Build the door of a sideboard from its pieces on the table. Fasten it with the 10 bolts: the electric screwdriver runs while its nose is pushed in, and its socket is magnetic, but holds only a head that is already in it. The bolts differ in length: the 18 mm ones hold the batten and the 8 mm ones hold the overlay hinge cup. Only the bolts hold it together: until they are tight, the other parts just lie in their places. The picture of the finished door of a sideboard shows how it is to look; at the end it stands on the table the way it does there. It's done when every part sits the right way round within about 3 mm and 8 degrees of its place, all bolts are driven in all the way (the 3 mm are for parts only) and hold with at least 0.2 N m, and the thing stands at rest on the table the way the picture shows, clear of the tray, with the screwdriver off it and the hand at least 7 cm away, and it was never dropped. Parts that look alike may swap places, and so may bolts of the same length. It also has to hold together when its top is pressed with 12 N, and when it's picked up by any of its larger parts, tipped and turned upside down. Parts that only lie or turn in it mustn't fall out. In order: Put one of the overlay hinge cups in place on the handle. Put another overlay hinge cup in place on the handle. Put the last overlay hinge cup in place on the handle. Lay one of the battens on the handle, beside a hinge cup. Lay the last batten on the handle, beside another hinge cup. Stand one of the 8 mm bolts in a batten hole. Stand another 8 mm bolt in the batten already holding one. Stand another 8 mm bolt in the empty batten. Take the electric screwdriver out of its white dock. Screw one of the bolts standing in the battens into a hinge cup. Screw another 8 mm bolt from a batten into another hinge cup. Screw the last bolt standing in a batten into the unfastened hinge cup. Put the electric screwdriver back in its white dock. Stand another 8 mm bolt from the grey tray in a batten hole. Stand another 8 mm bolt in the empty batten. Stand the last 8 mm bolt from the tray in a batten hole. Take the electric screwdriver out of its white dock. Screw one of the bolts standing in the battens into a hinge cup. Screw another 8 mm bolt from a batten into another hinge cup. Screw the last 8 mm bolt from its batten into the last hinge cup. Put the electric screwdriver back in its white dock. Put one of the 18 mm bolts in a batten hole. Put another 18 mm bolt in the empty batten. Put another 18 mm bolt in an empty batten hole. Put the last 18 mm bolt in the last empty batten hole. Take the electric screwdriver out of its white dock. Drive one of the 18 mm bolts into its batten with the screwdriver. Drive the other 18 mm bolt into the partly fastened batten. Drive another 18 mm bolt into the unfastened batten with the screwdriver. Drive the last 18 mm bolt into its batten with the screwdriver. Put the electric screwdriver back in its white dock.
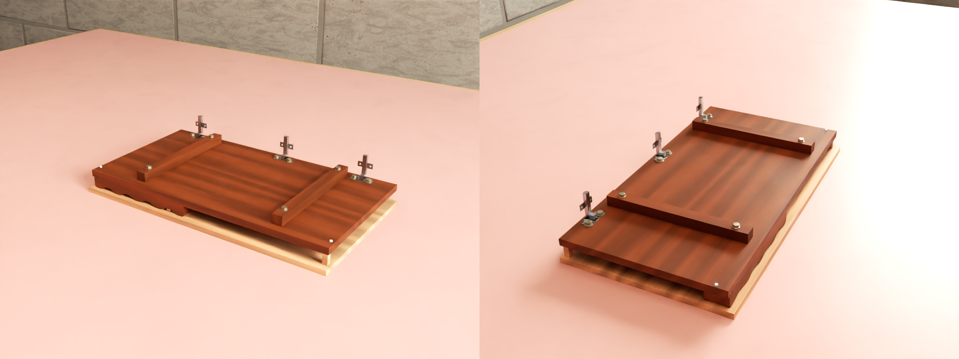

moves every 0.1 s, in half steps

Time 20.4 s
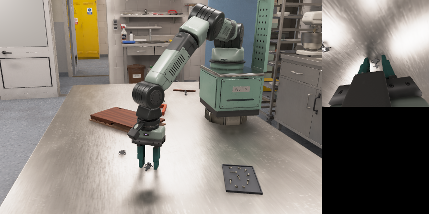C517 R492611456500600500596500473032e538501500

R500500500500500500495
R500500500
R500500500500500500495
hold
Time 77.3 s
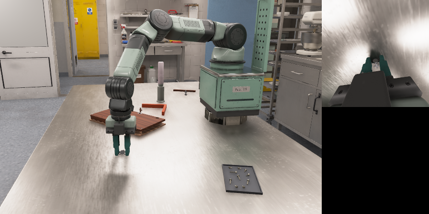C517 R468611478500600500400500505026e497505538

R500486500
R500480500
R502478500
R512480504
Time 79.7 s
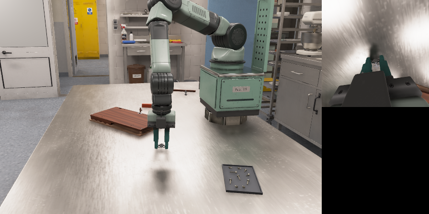C517 R502609488500600500400500505026e505484535

R500506500
hold
R500504500
hold
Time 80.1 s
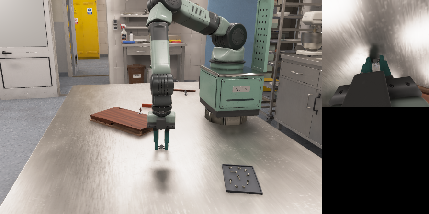C517 R502610488500600500400500505026e504485535

R500504500
hold
R500502500
R500500500
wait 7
R500500500500500500514
R500500500500500500510
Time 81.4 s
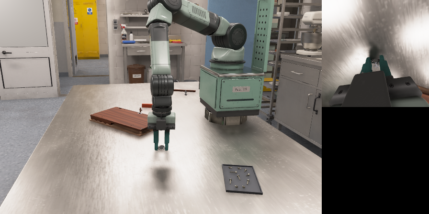C517 R502611488500600500400500505026e504485535

hold
hold
hold
R500492500
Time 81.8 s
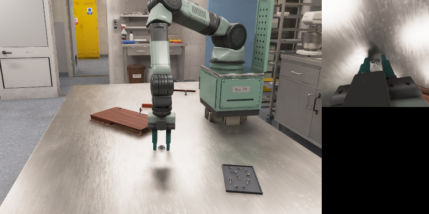C517 R502611488500600500400500505036e504485535

R500482500500500500495
R500476500
R500476500
R500476500
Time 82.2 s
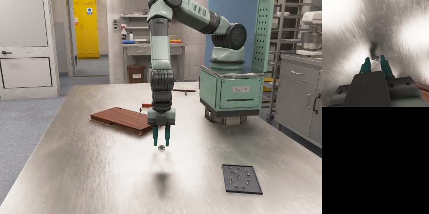C517 R502606488500600500400500505031e505482536

R500476500
R500468498
R500456494
R499454482
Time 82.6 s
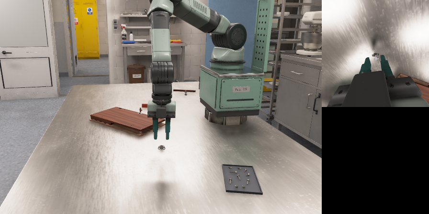C517 R502599487500600500400500505031e506478538

R499462472
R499480476
hold
R500500498
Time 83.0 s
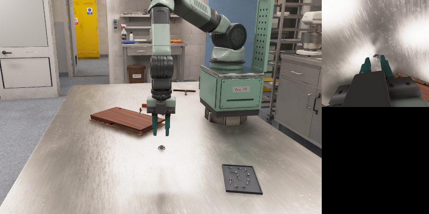C517 R502595483500600500400500505031e507476538

hold
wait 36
R500500500500500500495
R500500502496500500500
R500500502490500500500
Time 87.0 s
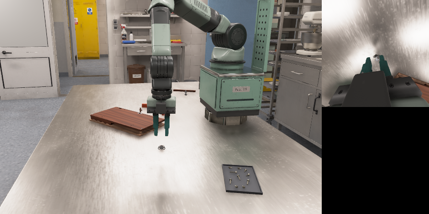C517 R502595484500600498400500505026e507476539

R500500504482500501500
R500500506474500501500
R500500508468500503500
R500500510462500503500
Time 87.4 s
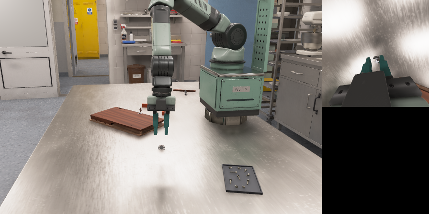C517 R502595485498598479400499505026e507471543

R504502508462500501500
R506504512462500499500
R504502510460498501500
R500498508460500503500
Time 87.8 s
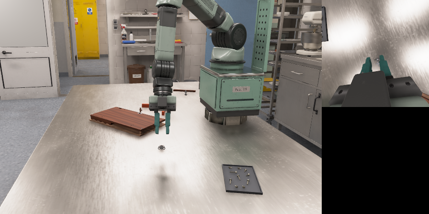C517 R503596487499589454400501504026e516465535

R496502510460500503500
R498508510460500503500
R500512510462500503500
R502516508466500501500
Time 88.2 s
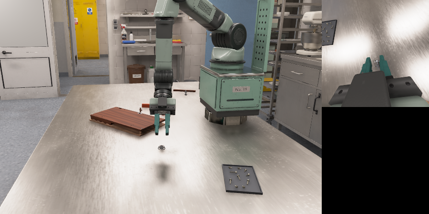C517 R502597489497573432400500504026e512472534

R500522508472500501500
R500530506478500501500e466560503
R500530504486500501500
R500522502
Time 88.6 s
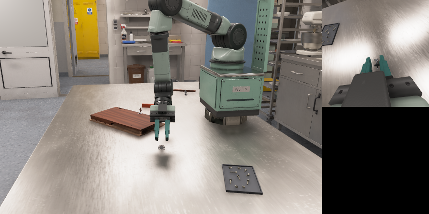C517 R502603490497563422400500504026e505483535

R500512500
hold
hold
hold
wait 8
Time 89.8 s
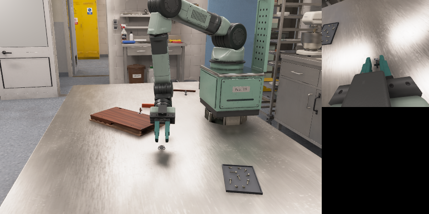C517 R502604490497563422400500504026e504485535

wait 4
R500504500
R500510500
R500514500
R500514500
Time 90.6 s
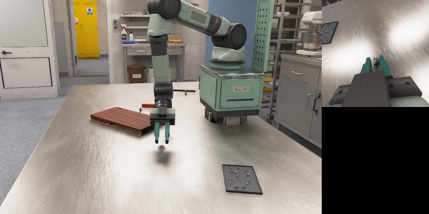C517 R502605490497563422400500504026e504487535

R500512500
R500510500
R500506500
R500504500
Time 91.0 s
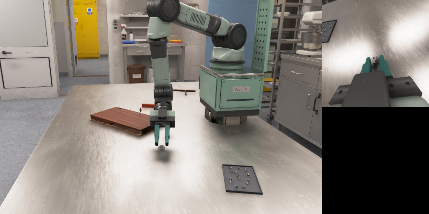C517 R502607490497563422400500504026e503489534

hold
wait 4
R500500500500500500493
hold
hold
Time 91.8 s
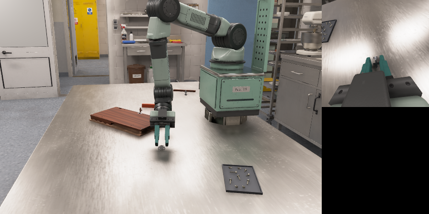C517 R502608490497563422400500504019e503489534

hold
R500500500500500500493
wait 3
R500502500500500500493
hold
hold
